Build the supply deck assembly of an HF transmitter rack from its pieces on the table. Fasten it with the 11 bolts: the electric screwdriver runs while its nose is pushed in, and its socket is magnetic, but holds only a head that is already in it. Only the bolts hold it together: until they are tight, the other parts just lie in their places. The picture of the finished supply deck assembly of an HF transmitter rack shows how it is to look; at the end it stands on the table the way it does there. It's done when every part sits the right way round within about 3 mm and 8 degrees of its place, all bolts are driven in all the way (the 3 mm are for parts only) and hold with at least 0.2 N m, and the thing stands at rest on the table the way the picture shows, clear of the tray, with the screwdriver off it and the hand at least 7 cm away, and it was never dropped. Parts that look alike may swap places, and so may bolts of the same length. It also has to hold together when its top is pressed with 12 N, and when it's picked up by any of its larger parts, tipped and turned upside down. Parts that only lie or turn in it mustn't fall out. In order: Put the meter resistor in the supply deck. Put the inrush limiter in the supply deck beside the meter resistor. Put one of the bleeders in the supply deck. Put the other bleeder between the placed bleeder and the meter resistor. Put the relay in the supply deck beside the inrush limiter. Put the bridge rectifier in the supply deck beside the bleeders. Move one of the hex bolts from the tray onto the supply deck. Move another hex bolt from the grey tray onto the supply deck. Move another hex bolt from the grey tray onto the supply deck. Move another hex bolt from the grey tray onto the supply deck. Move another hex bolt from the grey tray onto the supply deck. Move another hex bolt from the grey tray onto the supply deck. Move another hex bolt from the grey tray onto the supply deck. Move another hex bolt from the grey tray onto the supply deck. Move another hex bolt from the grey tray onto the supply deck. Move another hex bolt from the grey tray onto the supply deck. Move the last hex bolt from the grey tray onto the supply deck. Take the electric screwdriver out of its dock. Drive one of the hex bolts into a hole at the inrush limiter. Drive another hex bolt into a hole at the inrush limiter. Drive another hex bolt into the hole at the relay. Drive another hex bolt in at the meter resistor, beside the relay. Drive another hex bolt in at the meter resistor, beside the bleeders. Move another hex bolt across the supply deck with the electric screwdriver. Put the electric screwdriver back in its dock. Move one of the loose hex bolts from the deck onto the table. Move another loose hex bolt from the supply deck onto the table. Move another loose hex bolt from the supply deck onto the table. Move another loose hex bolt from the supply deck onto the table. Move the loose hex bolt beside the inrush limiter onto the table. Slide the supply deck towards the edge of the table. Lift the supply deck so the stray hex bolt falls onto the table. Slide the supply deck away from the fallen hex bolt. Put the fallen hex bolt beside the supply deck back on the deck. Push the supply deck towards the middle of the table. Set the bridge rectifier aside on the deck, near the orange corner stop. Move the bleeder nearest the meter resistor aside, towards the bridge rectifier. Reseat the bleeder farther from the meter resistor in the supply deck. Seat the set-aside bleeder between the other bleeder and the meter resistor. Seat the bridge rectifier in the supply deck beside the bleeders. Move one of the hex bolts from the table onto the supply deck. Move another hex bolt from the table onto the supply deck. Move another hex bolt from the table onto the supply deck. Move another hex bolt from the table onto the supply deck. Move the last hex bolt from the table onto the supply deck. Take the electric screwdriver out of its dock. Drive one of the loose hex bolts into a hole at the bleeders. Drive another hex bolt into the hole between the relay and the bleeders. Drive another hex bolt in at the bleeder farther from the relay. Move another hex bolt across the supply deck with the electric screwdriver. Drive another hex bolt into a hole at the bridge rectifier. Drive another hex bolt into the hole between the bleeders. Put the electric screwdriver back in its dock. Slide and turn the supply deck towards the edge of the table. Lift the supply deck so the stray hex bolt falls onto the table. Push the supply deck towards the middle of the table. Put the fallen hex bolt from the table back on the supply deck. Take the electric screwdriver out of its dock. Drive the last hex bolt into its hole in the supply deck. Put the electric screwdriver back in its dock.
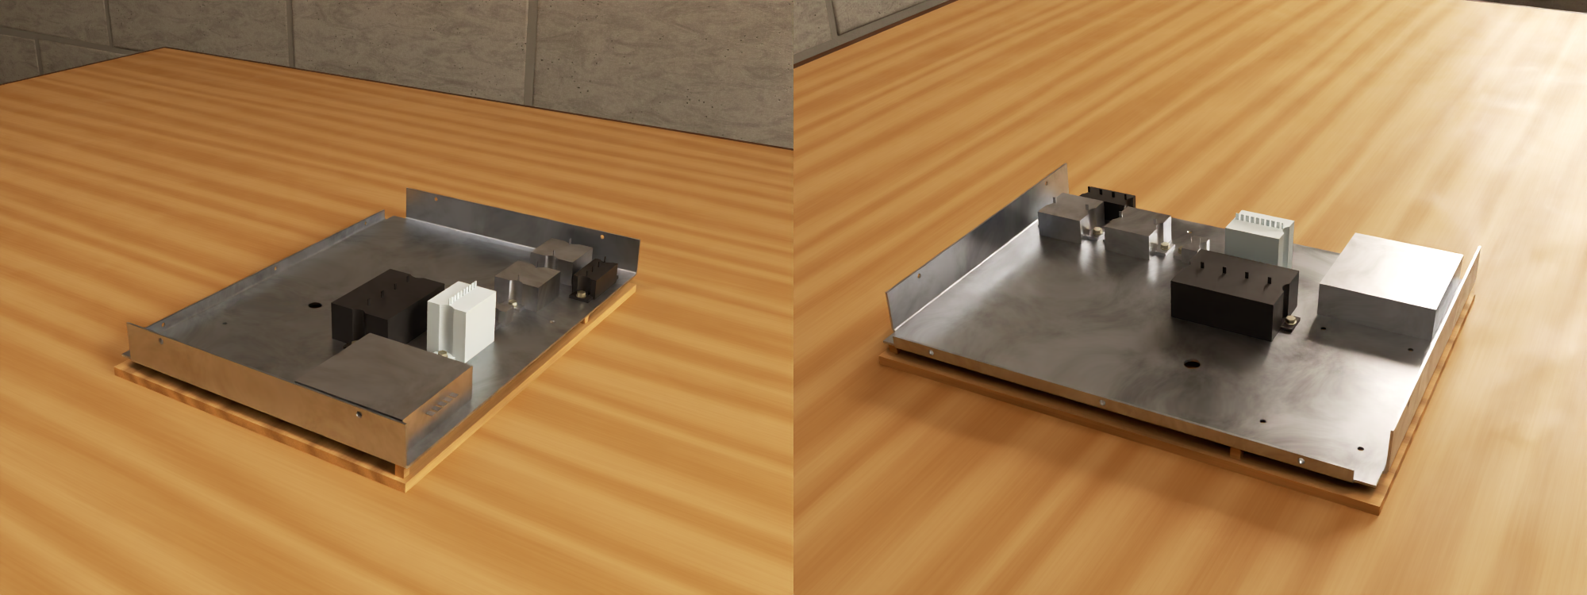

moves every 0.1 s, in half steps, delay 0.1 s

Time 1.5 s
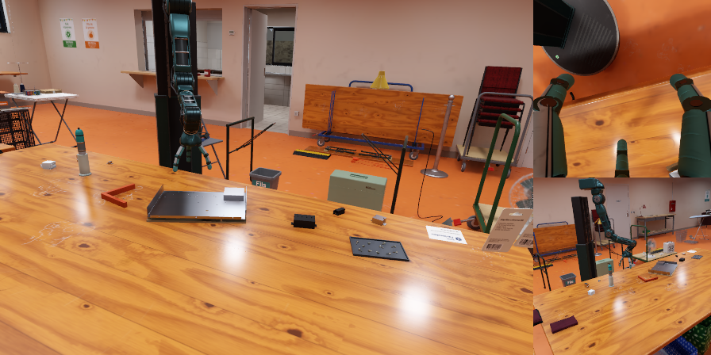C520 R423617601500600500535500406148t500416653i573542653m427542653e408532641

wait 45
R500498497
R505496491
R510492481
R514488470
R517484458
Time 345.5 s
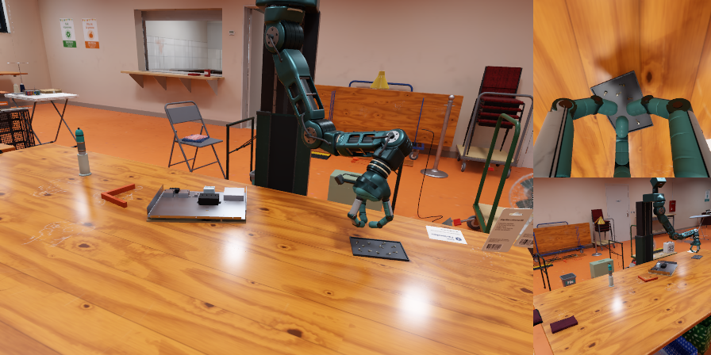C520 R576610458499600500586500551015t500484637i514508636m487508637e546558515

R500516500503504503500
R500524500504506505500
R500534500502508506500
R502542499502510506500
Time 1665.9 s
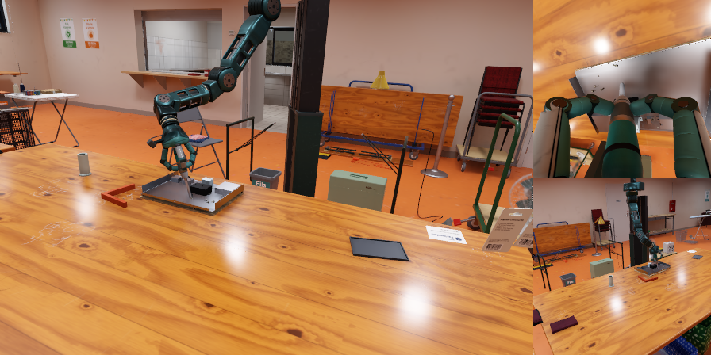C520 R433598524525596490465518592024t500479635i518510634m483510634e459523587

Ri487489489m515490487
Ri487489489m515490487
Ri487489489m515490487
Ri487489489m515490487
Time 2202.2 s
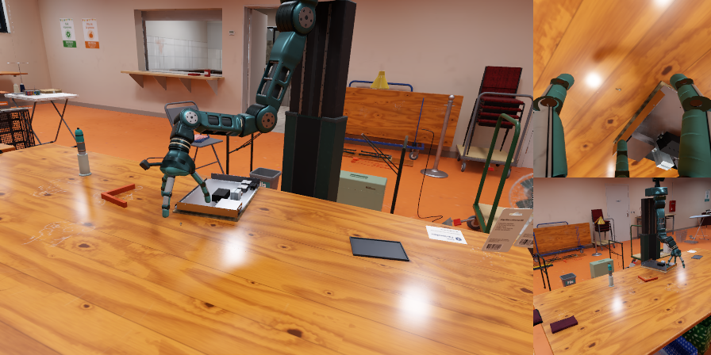C520 R440607480499600500521500598148t500416653i573542653m427542652e499550534

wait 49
Rt500501500i499499500m502499500
R500502497500494500500t500507500i494497500m507496500
R502504493500484500500t500512500i490494500m511494500
R504508489500470500500t500511500i490494500m510494500
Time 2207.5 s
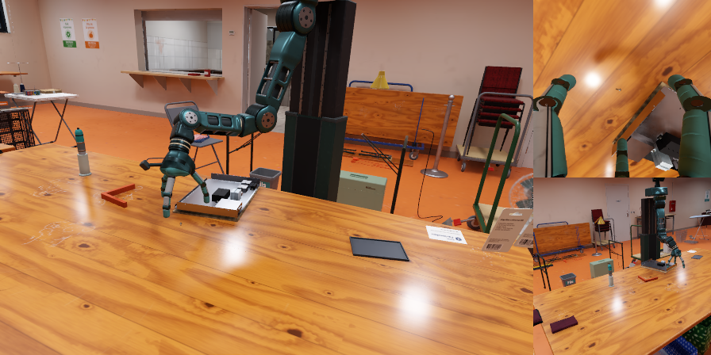C520 R441607480499600500518500598142t500421653i569540653m432539653e499550534

R504512483499456498500t500508500i491495500m510494500
R506512485499458498500t500505500i491495500m510494500
R504508489500468500500t500505500i491495500m511494500
R503504495500482500500t500506500i491495500m510494500
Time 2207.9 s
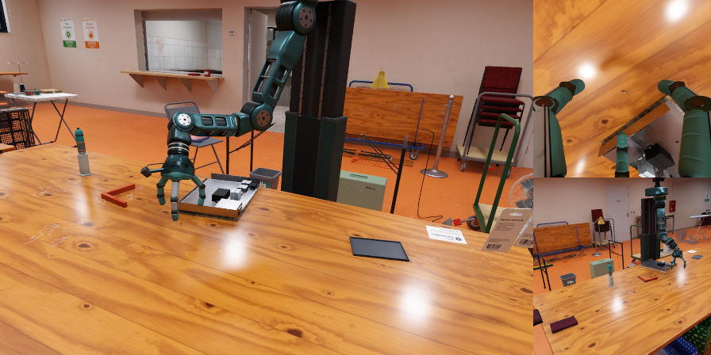C520 R441609477500600500491500600114t500432653i556532653m445532652e495548531

Rt500507500i491495500m511494500
Rt500508500i490494500m511494500
Rt500509500i490494500m510494497
Rt500509500i490494497m510494492
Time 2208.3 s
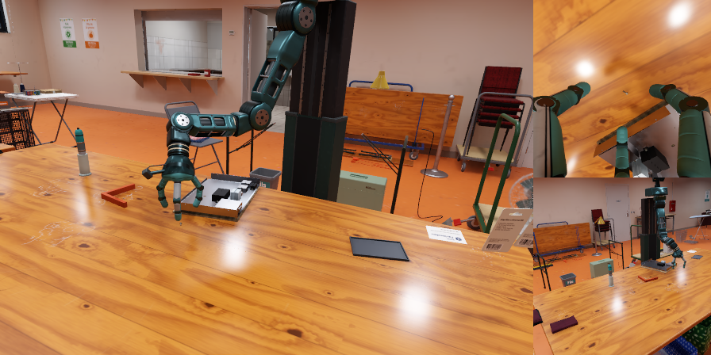C520 R442609476500600500485500599089t500441653i545526653m458524652e494548531

Rt500509499i490494491m510494487
Rt500508499i490494487m510494487
Rt500511495i490494487m510494492
Rt500512491i490494492m509495497
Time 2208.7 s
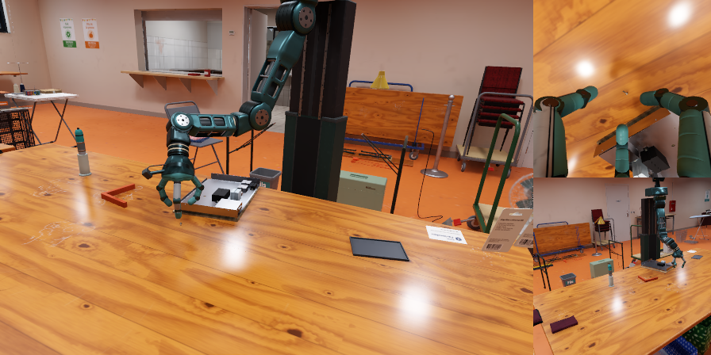C520 R442609476500600500486500599060t500452652i531518642m472516638e494548531

Rt500511488i491495496m509495499
Rt500512489i491495499m510494500
Rt500510493i490494500m505497500
Rt500508497i496498500m504498500
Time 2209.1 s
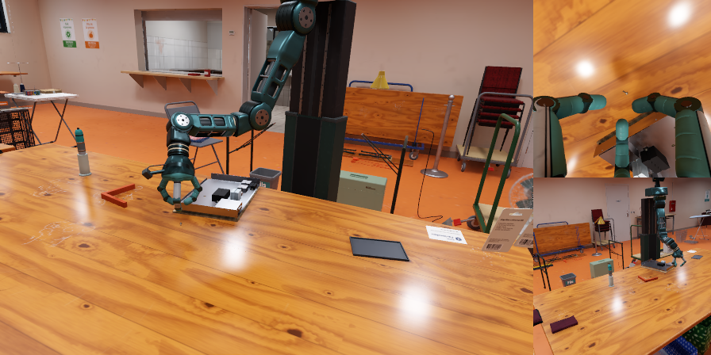C520 R442609476500600500486500599032t500469638i520511636m483510637e494548531

Rt500505499i496497500
Rt500505500
Rt500506500
Rt500506500
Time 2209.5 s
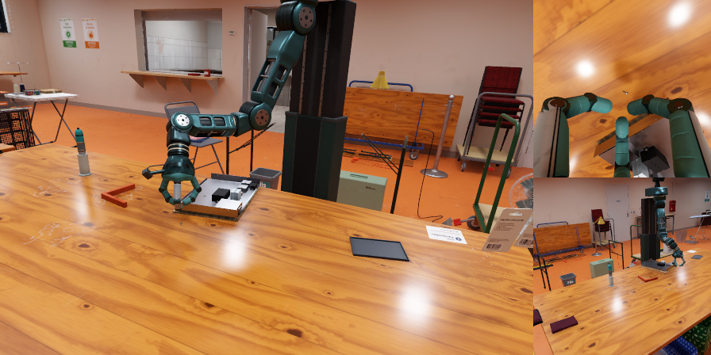C520 R442609476500600500486500599021t500477636i514508637m486508637e494548531

Rt500505500
Rt500500499i499499499m502499499
Rt500502498i496498497m504497497
Rt500504498i493496496m507496496
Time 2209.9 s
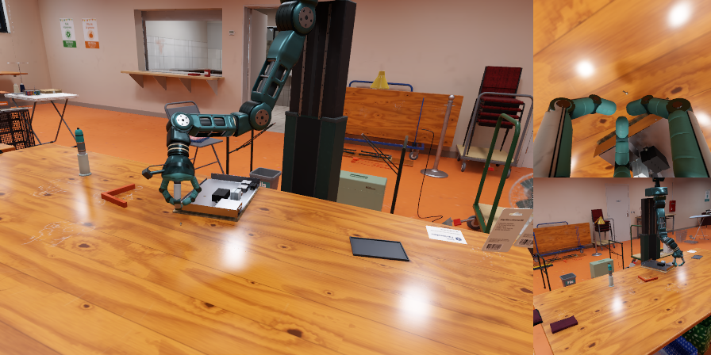C520 R442609476500600500486500599017t500481636i513508636m487508636e494548531

Rt500505498i493496496m506496496
R500506500i496498498
R500514500t500499502i506503503m495503503
R501526502
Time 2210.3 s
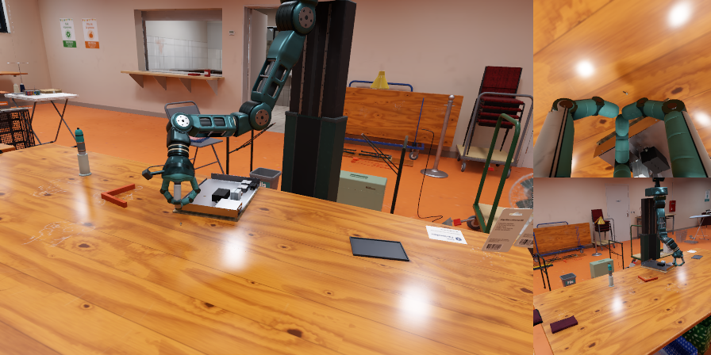C520 R442610476500600500486500599005t500486634i508505633m492505633e494548531

R501534502i505503503m495503503
R500542503500502500500
R497544503
R497542503500502500500
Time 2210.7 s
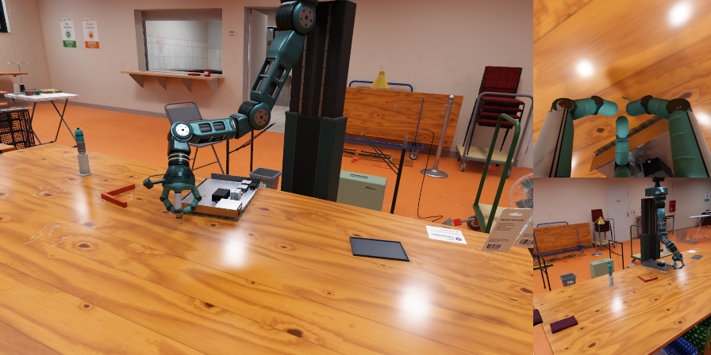C520 R442618477500600500486500599014t500484636i513508636m487508636e493547530

R498536501
R497528500
R499522498
R499516498
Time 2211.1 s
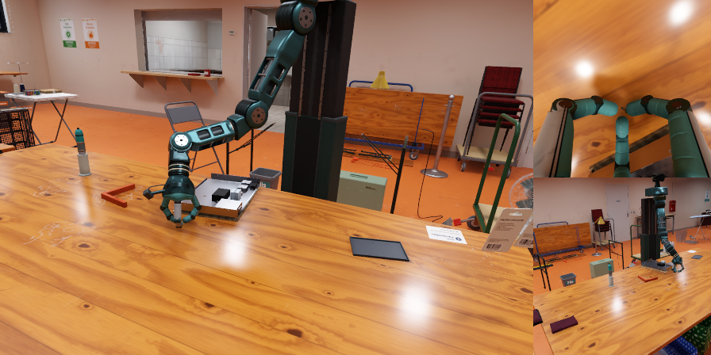C520 R441625477500600500487500599015t500484636i513508636m487508636e491546529

R502512499
R500506500
R500506500t500502501i498499501m502499501
R501506502t500505501i496498501m504498501
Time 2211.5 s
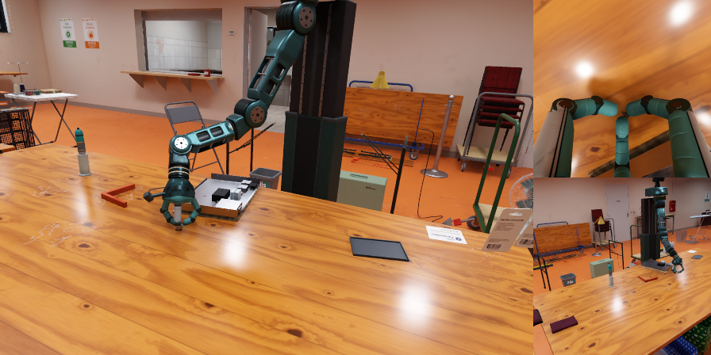C520 R441627476500600500487500599014t500484636i513508636m487508636e490545528

R503506500500498500500
R504506502t500504500i496498500m504498500
R503506503502496499500t500504500i496498500m504498500
R503506503t500504500i496498500m504498500
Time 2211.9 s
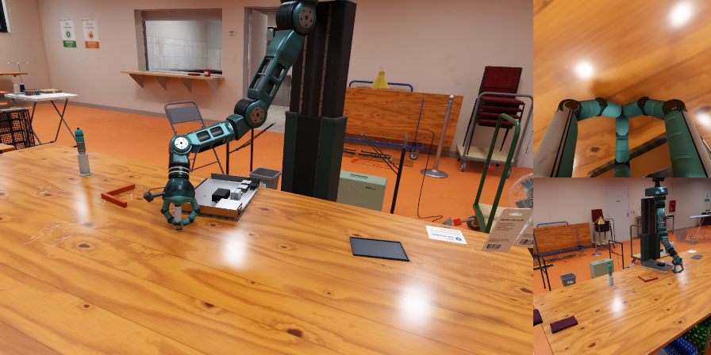C520 R441627476499600499486501599004t500490636i509505636m491505636e490545528

Rt500504501i496498501m504498501
R501506502500498500500t500500499i499499500m501500500
Rt500502498i497498497m503498497
Rt500502497i496498496m504498496
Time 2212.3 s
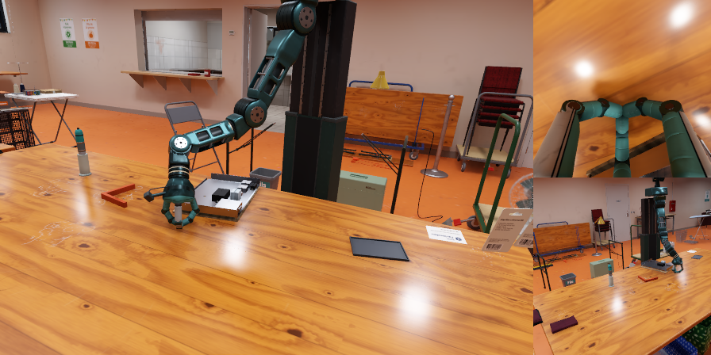C520 R441626476499600499484501599001t500492637i508504637m492504637e490545528

Rt500503498i495497497
hold
hold
hold
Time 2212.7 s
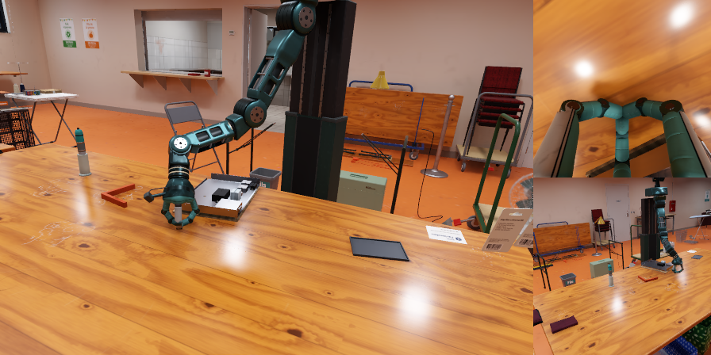C520 R441627476499600499484501599000t500492636i507504636m493504635e490545528

hold
R503502503
R503500503
R501492502
R501482502
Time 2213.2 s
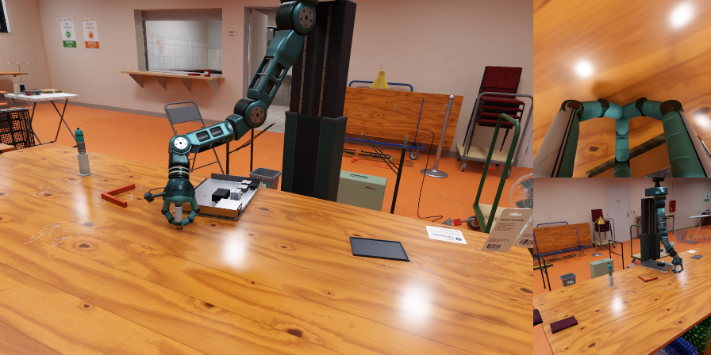C520 R441627477499600499484501599000t500492636i507504636m493504636e490545528

R500470500
R500462500500502500500i496498497
R499454498
R496452498
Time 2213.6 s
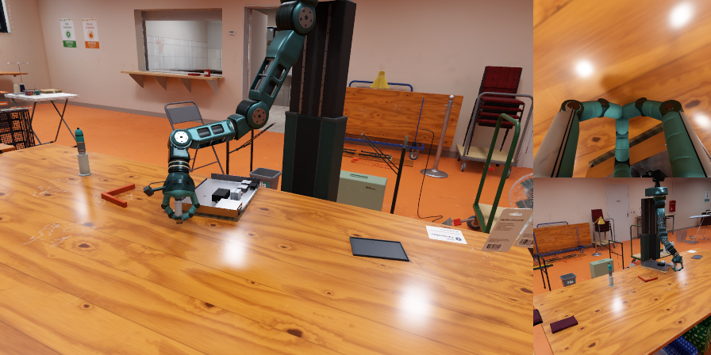C520 R441621477500600499485501599000t500492636i507504636m492504636e492547530

R497456497
R500464497
R502474499
R500484500
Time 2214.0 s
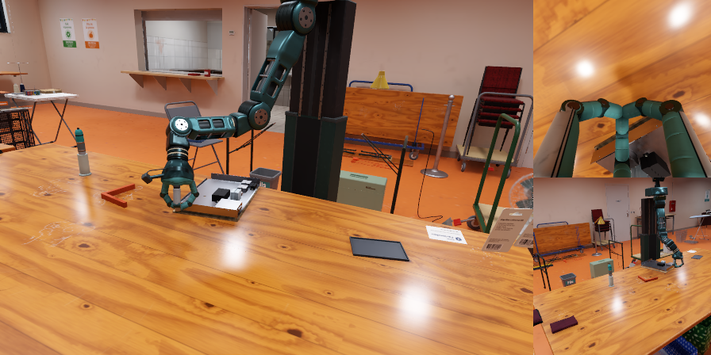C520 R441612476499600499485501599000t500492636i507504636m493504636e493547530

R500492500
hold
hold
hold
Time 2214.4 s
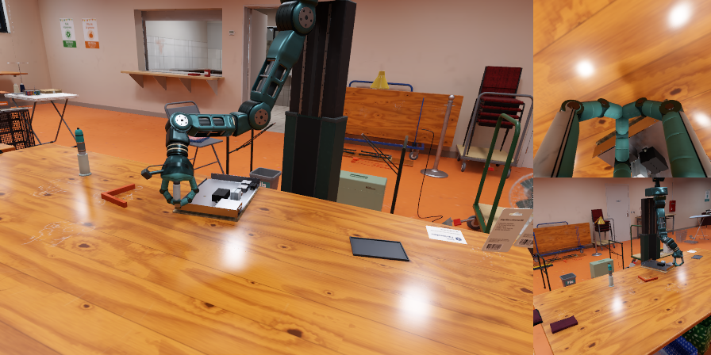C520 R441610476500600500485500599000t500492636i507504636m493504636e493547530

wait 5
R502500506500502500500
R504500515
R507500533500506500500
R509498552500508500500
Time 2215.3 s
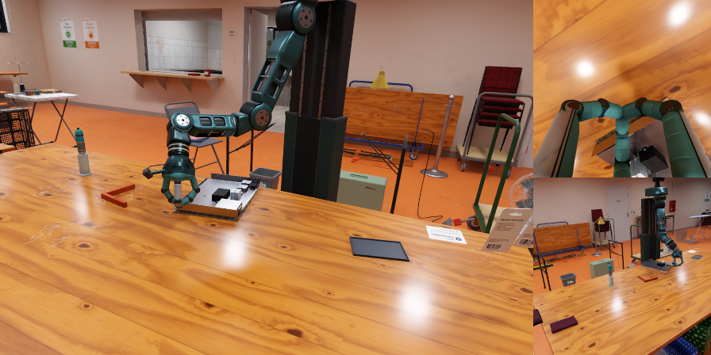C520 R442610478500600500486500599000t500492636i507504636m493504636e494548531

R513500572500512500500
R516500588500514500500
R517502598502516499500
R516502601502516499500
